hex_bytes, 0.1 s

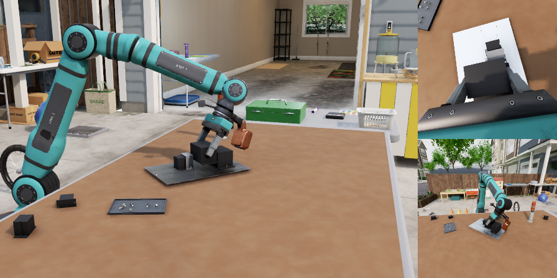R -20 405 1445, -48 83 -27, -49 1 87, 77. Camera 475, 0 25 97, 100 0 0

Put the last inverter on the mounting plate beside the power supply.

7DB80183580080080063F
